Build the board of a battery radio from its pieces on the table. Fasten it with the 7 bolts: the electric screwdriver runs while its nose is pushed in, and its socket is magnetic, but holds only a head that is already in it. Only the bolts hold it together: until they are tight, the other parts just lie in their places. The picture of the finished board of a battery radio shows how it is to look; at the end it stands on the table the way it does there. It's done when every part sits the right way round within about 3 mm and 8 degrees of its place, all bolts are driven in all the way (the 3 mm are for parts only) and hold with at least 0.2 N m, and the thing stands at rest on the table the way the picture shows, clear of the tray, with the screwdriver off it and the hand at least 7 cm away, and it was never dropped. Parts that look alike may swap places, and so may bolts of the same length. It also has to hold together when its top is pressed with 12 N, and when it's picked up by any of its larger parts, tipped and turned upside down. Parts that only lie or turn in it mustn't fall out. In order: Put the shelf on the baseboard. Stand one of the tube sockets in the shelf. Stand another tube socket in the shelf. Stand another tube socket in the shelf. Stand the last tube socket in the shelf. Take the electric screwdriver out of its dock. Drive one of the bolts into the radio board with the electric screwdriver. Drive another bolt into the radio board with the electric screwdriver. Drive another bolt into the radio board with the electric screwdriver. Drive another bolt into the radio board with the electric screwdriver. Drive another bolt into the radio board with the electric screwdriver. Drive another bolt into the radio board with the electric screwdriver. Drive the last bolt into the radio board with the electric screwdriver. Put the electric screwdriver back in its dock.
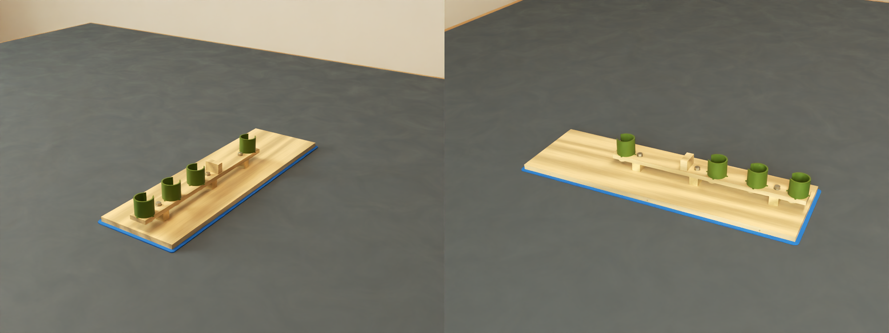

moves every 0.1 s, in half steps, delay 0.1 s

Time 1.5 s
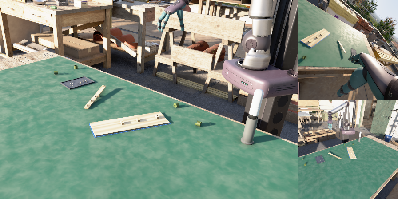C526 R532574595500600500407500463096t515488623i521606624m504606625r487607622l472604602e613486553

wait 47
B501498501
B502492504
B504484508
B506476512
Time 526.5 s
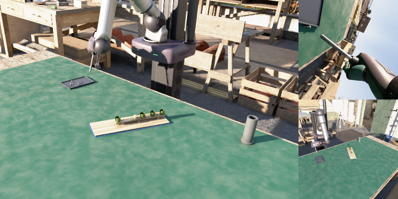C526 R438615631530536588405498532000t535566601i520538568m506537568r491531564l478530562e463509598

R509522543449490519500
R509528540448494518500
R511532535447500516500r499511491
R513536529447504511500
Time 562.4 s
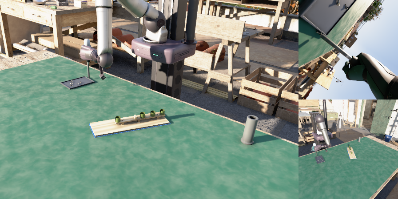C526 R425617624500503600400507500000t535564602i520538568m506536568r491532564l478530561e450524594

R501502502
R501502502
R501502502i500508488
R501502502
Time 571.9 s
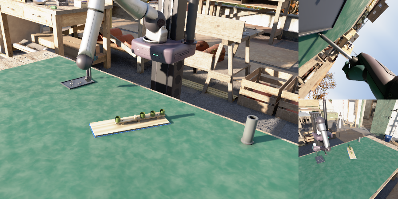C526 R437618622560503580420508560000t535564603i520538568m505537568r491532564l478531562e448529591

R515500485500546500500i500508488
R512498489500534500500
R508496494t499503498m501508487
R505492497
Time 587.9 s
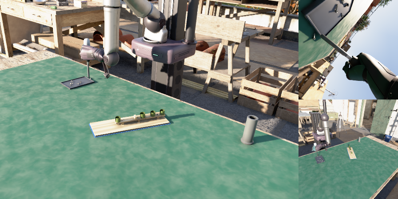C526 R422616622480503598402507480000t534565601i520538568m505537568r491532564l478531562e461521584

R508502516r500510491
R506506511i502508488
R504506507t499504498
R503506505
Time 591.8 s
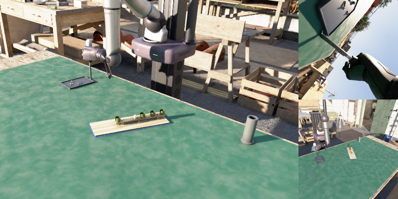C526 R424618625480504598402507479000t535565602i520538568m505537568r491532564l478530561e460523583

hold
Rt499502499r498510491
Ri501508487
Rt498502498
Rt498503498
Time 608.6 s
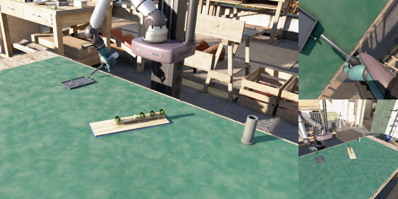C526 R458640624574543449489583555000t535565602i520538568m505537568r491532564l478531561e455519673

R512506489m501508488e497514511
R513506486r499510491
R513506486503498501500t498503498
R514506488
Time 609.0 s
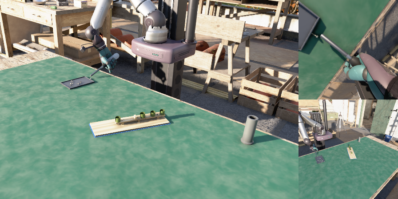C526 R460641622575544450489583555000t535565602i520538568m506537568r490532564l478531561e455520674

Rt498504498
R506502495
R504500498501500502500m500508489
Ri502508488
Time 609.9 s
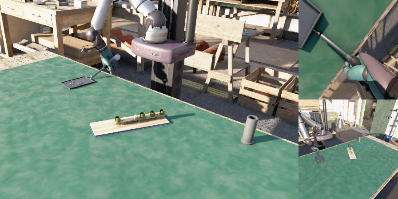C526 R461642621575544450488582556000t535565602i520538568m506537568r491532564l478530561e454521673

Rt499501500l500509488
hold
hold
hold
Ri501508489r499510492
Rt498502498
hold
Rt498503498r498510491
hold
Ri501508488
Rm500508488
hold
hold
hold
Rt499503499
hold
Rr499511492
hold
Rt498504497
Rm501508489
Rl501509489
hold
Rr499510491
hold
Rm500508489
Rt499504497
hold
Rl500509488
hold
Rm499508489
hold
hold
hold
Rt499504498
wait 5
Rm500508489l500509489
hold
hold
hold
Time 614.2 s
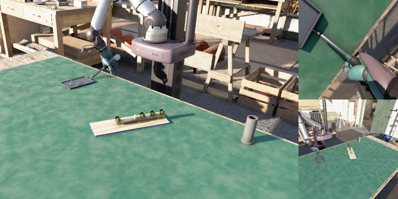C526 R461642621575544450488582556000t535565602i520538568m506537568r491532564l478531561e454521673

hold
hold
Rt498504497
hold
Rm501508488
Rr500510491l500509488
hold
hold
Rr499510491
Rm500508488
hold
hold
hold
Rm499508488
hold
hold
Rr498510491
hold
hold
hold
hold
Rt499504498r499510491
Rm500508488
hold
hold
Rt499504497
hold
hold
hold
hold
Rm501508488
hold
Rr500510491
Rt498504497
hold
hold
Rm500508489
Rr499510491
hold
Rm499508488
hold
Ri501508487
Rl500508488
Rr498510491
Rt499503498
hold
hold
hold
Rr499510491
Rm500508489l500509488
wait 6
Rt498503499m501508489
hold
Rr500510491
Rl501509488
hold
Rt499504497r499510491
R499500498m500508489
R498502496
R498504496
R498504496
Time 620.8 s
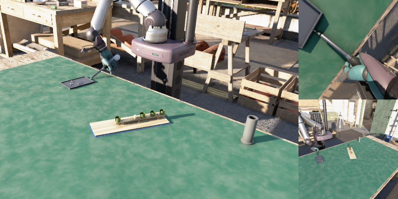C526 R461642620575544450488582556000t534565602i520538568m506537568r491532564l478531561e454521673

R497504495m499508488l500509488
R497502495
R497500495
R497498495
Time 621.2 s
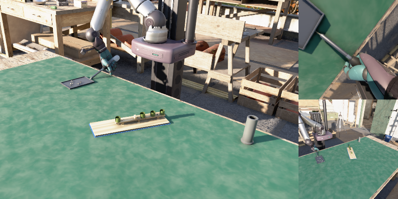C526 R460643620575544450488582556000t534565602i520538568m505537568r491532564l478531561e453522673

R498496496
R498492496500500500500
Rr498510491
R498492496t499504497
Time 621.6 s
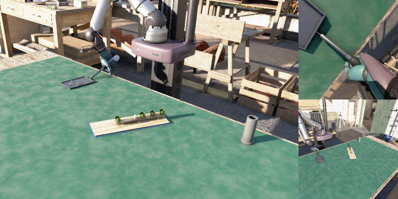C526 R460643619575544450488582555000t534565602i520538568m505537568r491532564l478531561e453522673

hold
R499496498
R500500500r499510491
R501502502m500508489
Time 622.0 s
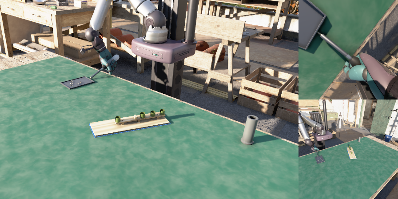C526 R460642619575544450489582555000t535565602i520538568m505537568r490532564l478531561e453522673

R502504504
R504504503
R505502504
hold
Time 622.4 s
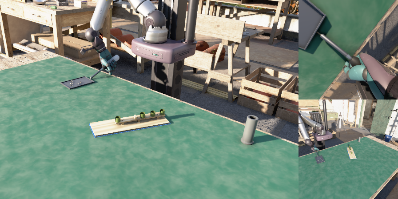C526 R460643619575544450488583555000t535565602i520538568m505537568r491532564l478531561e453522673

R506500503
R506498503
hold
R504498503m501508489
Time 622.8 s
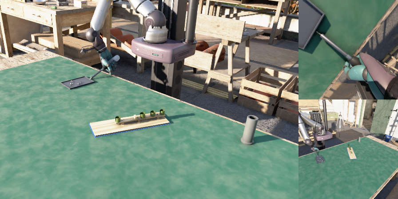C526 R461643620575544450488583555000t535565602i520538568m505537568r491532564l478531561e453522673

hold
hold
Rr500510491
hold
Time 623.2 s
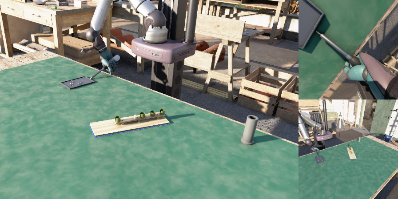C526 R461643620575544450488583555000t535565602i520538568m506537568r491532564l478531561e453522673

Rm500508489
hold
hold
hold
Rm499508489r499510491
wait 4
Rr498510491
hold
Rt499503498i502508488
hold
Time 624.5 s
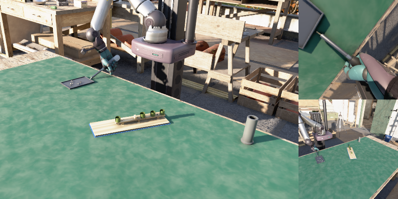C526 R461643620575544450488583555000t535565602i520538568m505537568r490532564l478531561e453522673

Rm500508489
hold
Rt499501500
Rt499500500
Ri501508488
Rr499510492
Rt499502499
hold
hold
hold
Rt499503498
Rm501508489r500510491
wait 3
Rt499503498
Rm500508489r499510491
hold
Ri500508488
Rt498504498m499508489
hold
Rr498510491
hold
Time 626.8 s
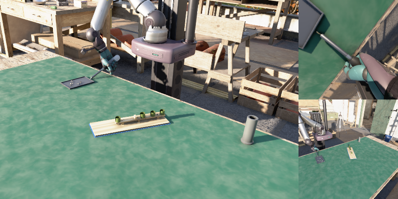C526 R461643620575544450488583555000t534565602i520538568m505537568r491532564l478531561e453522673

hold
Ri501508488
hold
hold
Ri502508488
Rr499510491
hold
Rm500508489
Rt499504497
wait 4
Rr500510491
Rm501508489l500509489
hold
hold
hold
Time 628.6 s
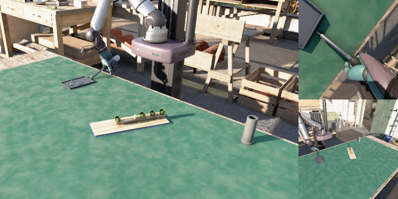C526 R461643620575544450488583555000t535565602i520538568m506537568r491532564l478531561e453522673

Rr499510491
R500496500m500508488
R500494500
R501492502i501508487
R503490501
R502488499m499508489r498510491
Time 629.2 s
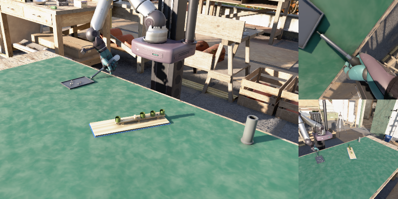C526 R461642620575544450488583555000t535565602i520538568m506537568r491532564l478531561e453522673

R502484499
R501476497
R502476499l500509488
R502482499
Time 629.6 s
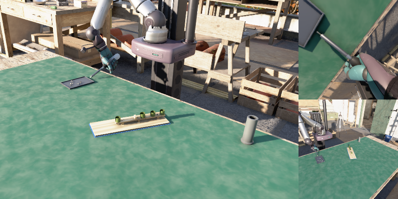C526 R461640620575544450488583555000t535565602i520538568m505537568r491532564l478531561e455520673

hold
hold
Rt498504498
hold
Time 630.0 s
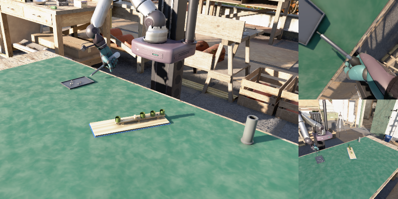C526 R461638620575544450488583555000t535565602i520538568m505537568r491532564l478531561e456519673

hold
Rr499510491
Rm500508488
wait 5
Rt499504497
Rr500510492
hold
hold
Rm501508488r499510491
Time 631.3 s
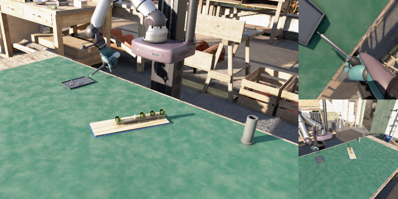C526 R461638620575544450488583555000t535565602i520538568m506537568r491532564l478531561e456519673

hold
hold
hold
Rt498504497
Rm500508489
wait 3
Rm499508488
hold
Rr498510491l500508487
hold
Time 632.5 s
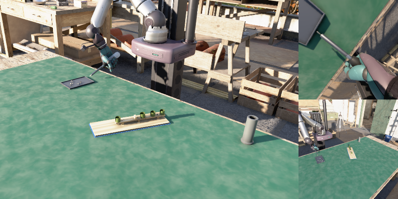C526 R461638620575544450488583555000t534566601i520538568m505537568r491532564l478531561e456519673

Ri501508488
Rt499504498
Rl500509488
hold
hold
Rr499510491
hold
Rm500508489
hold
hold
Rl501509488
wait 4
Rm501509489r500510492
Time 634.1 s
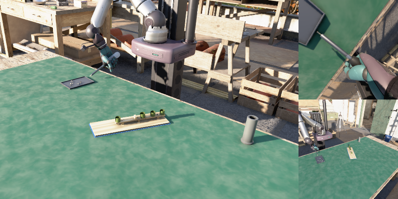C526 R461638620575544450488583555000t535565602i520538568m505537568r491532564l478530561e456519673

hold
hold
Rt498503497
Rm500508489
Rr499510491l500509489
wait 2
Rt498503499
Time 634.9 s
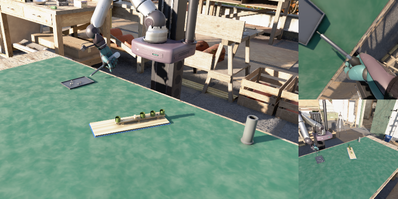C526 R461638620575544450488583555000t534565601i520538568m506537568r491532564l478531561e456519673

Rm499508488
Rr498510491
Rt499504498
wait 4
Rr499510491
Rl500509488
hold
hold
Rm500508488
Rt499504497
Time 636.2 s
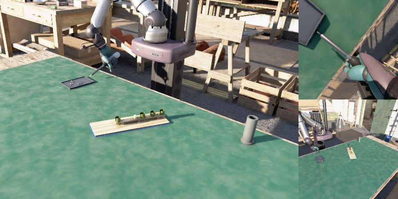C526 R461638620575544450488583555000t534565602i520538568m505537568r491532564l478531561e456519673

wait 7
Rm501508488r500510491
hold
hold
Rr499510491
hold
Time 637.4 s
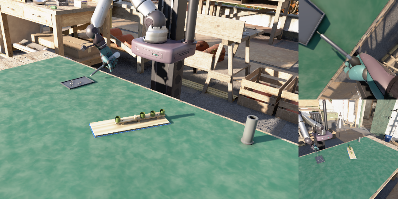C526 R461638620575544450488583555000t534565602i520538568m506537568r491532564l478531561e456519673

R502498499m500508488
R508496489501498502500
R518492477502494504500
R524490467503484505500
R528488463504474507500m499508488
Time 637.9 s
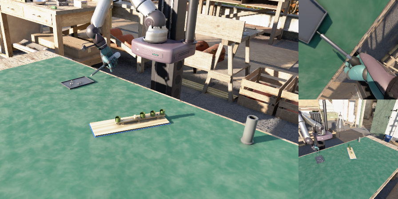C526 R462638618575544451487582555000t534565602i520538568m506537568r491532564l478531561e456518673

R526488467505464509500
R518488473506456512500
R512488476508452516500r498510491
R509488478509452518500
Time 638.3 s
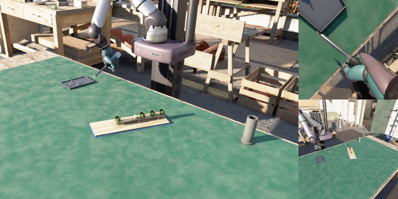C526 R466636614581549467473580553000t534565602i520538568m505537568r491532564l478531561e454516666

R506488477511452521500
R504488478512452523500
R501488475513452525500r499510491
R497488472514454527500m500508488
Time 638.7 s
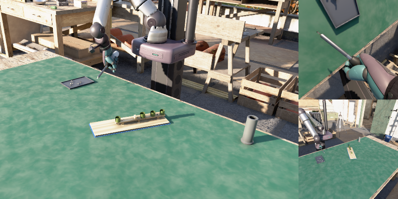C526 R466635611581558491452573548000t534565602i520538568m505537568r490532564l478531561e453512656

R494486471512454528500
R492484472510454528500
R492484472510454528500
R490484472508456529500i502507487
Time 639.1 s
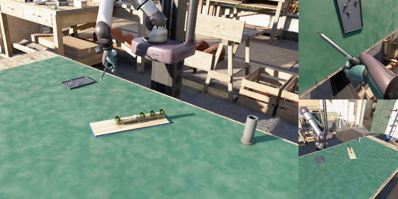C526 R465634608571569514432562538000t534565602i520538568m505537568r491532564l478531561e454508644

R488484468508456528500
R487484466506456529500
R484484465506454529500t499502498
R483484464504454529500t500501500
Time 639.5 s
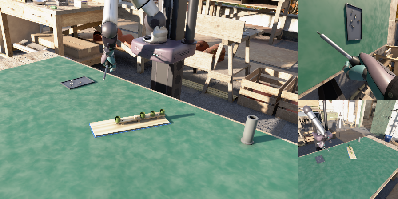C526 R462632604555577533416550522000t535565602i520538568m505537568r491532564l478531561e457504635

R485484458504454529500
R485484454504456529500t499501500
R488484450503456532500i501508488m501508488
R489482447503456532500
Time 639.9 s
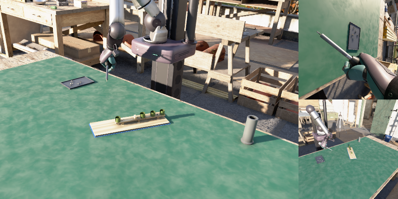C526 R459630598533583546407536502000t535564603i521538568m505537568r491532564l478531561e460503626

R489480445500456531500
R489480443499454530500t498502498r500510491
R489480440499454530500
R492478437499454530500t498503498m500508488
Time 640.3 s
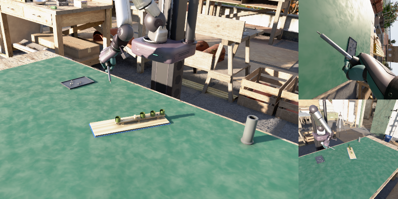C526 R456628589508585552404521480000t535564602i520538568m506537568r491532564l478531561e462502617

R494478431498454530500r499510491
R495478426497454529500i500508488
R497478425497456529500
R500476421498456530500m499508488
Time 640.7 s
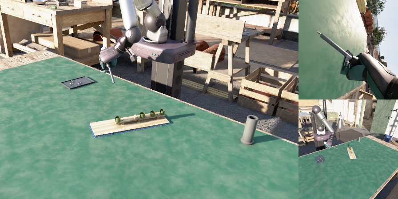C526 R454625578482585550410506457000t534565602i520538568m506537568r491532564l478531561e465502610

R502476420497456529500t499503498
R502478420497454529500i501508488
R502476420497454529500
R503472419498454530500e508514460
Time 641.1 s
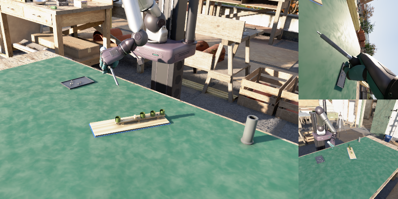C526 R452621566458580542423493437000t534565602i520538568m505537568r491532564l478531561e467504602

R506468416499456530500t499504498
R510466414500456531500r498510491
R515466416500456531500l500509487
R519468418500456531500
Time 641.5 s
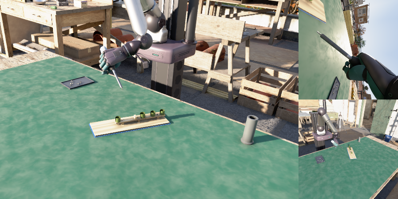C526 R452616552437572530442483421000t534565602i520538568m505537568r491532564l478531561e469506595

R523468418502456530500m500508488
R526466419503456532500r499510491
R526466419505458531500
R527468421506458533500i502508488
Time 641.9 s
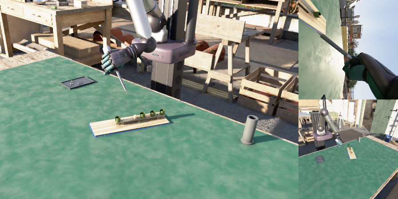C526 R455611538421559515465476409000t534565602i520538568m505537568r491532564l478530561e472508589

R529468422506458533500l501509488
R530470424506458533500e517512471
R536470421506458533500
R538472422507460535500t499504497
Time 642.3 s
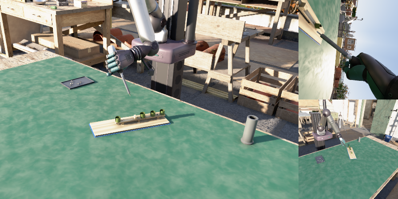C526 R459606525410544498490476403000t535565602i520538568m505537568r491532564l478531561e476509584

R544476423508460534500i501508488
R547478426509462536500
R550482427511462535500l500509488
R553484428511462535500e523512475
